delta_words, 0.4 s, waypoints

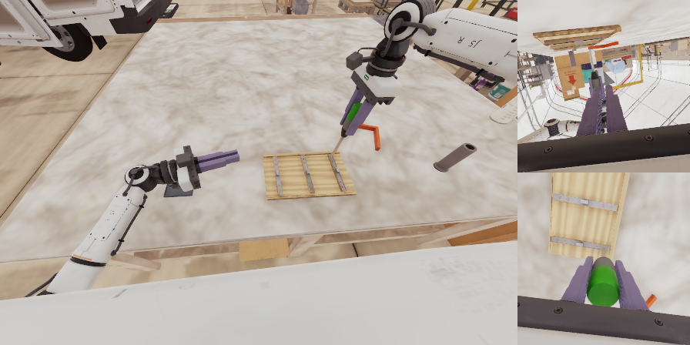R 281 366 428, -2 100 0, -9 0 100, 37. L -75 410 344, 93 7 36, -36 -1 93, 8. Base. Camera 535, 0 82 57, 100 0 0

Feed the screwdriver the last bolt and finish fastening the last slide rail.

R down 3 tipaway 0 close 10 L right 0 open 1 B500500500
